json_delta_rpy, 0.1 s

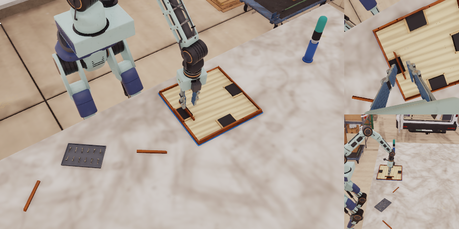R 490 170 67, -10 2 -99, 18 98 0, 34. Base. Camera 1208 -375 1099, -53 34 -78, 56 83 -1

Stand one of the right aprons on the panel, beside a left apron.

{"arm": {"position": {"x": 0.4, "y": -1.5, "z": -4.6}, "rotation": {"roll": -0.2, "pitch": -1.7, "yaw": 1.7}, "grip": 0.25}}
